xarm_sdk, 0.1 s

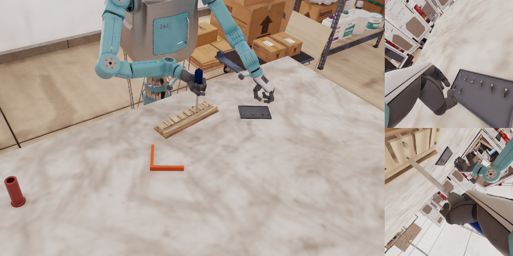R 522 -88 166, 94 -34 -5, 34 94 -1, 0, tips 37 63 103, 20 34 73, 5 33 72. L 595 231 44, -1 0 -100, -88 -48 0, 3, tips 18 -34 106, 18 -60 108, 6 -44 74. Base. Camera 1548 -922 1060, -61 47 -64, 57 82 6
right.set_servo_cartesian([522.1, -87.8, 165.5, -165.7, 87.1, 174.6])
right.set_gripper_position(0)
right.move_thumb(36.9, 63.1, 102.8)
right.move_index(19.6, 33.8, 73.3)
right.move_middle(5.0, 32.8, 72.2)
left.set_servo_cartesian([595.2, 230.7, 43.7, 179.7, 0.2, -61.1])
left.set_gripper_position(23)
left.move_thumb(17.8, -34.2, 106.3)
left.move_index(18.1, -60.0, 107.7)
left.move_middle(6.4, -43.6, 74.1)
base.move(0.0, 0.0, 0.0)

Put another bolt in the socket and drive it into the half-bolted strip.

right.set_servo_cartesian([522.2, -87.8, 164.9, -167.2, 86.7, 173.1])
right.move_thumb(34.5, 65.6, 102.0)
right.move_index(21.5, 46.7, 56.1)
right.move_middle(5.2, 43.7, 57.2)
left.set_servo_cartesian([595.0, 230.7, 43.9, 179.7, 0.2, -61.1])
left.set_gripper_position(21)
left.move_thumb(18.1, -34.8, 106.8)
left.move_index(18.6, -59.7, 108.1)
left.move_middle(6.4, -43.8, 73.9)
